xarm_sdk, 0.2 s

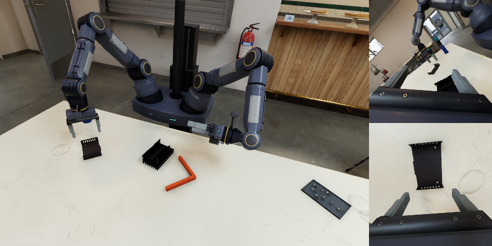R 505 -236 827, 0 1 -100, 72 -70 -1, 96. L 431 243 950, 0 -100 0, -71 0 -71, 98. Base. Camera 1065 396 1420, -78 -24 -57, -33 94 6
right.set_servo_cartesian([505.2, -236.1, 827.4, -179.6, -0.2, 45.6])
right.set_gripper_position(743)
left.set_servo_cartesian([431.3, 242.8, 950.0, -90.2, -44.9, -179.8])
left.set_gripper_position(757)
base.move(0.0, 0.0, 0.0)

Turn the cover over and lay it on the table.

right.set_servo_cartesian([504.2, -236.8, 816.8, -179.6, -0.1, 45.6])
left.set_servo_cartesian([431.4, 242.8, 950.0, -90.2, -45.0, -179.9])
